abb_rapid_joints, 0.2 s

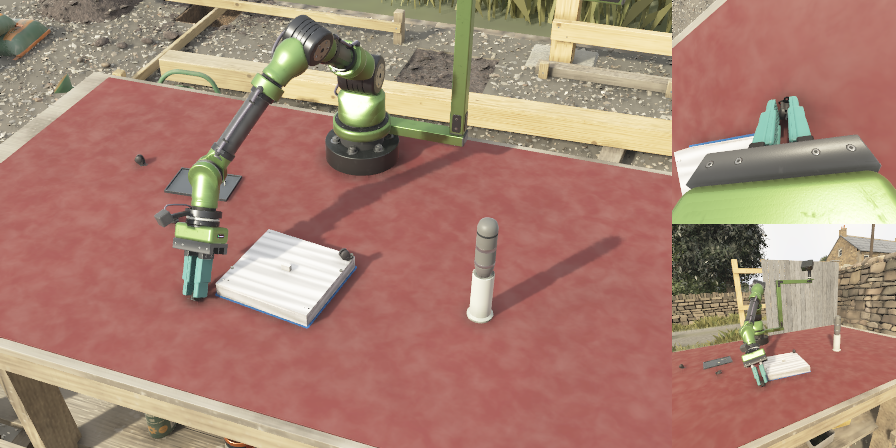R joints 0 49 -24 91 69 34 108, 576 -123 22, 57 8 -82, -18 -96 -22, 17. Camera 1655 613 1116, -74 -31 -60, -37 93 -2
MoveAbsJ [0.4,49.0,-23.7,91.0,69.4,33.7,107.6], vmax, fine, tool0;
g_MoveTo 16.5;

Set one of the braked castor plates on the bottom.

MoveAbsJ [0.2,48.6,-24.2,91.0,68.6,34.1,108.3], vmax, fine, tool0;
g_MoveTo 0.0;
